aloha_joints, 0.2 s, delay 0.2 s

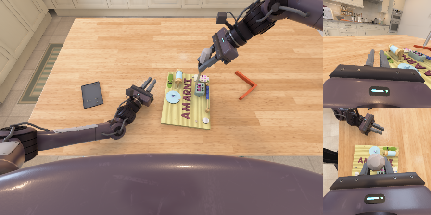R joints 104 53 -106 94 -58 34 49, 530 -156 228, 0 58 -81, 100 1 0, 34. L joints 34 39 -92 89 48 -3 -129, 560 46 79, 86 -50 0, -50 -86 0, 16. Torso joints 709. Base. Head 0 62. Camera 120 -1 640, 47 0 -89, 0 -100 0
[0.602, 0.676, -1.604, 1.550, 0.836, -0.048, -2.260, 0.14, 1.807, 0.931, -1.846, 1.634, -1.016, 0.588, 0.853, 0.31, 0.709, 0.000, 0.000, 0.000, -0.001, 1.082]

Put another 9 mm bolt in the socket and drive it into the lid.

[0.600, 0.673, -1.604, 1.544, 0.838, -0.045, -2.258, 0.14, 1.791, 1.019, -1.894, 1.613, -1.033, 0.609, 0.721, 0.00, 0.710, 0.000, 0.000, 0.000, 0.000, 1.080]
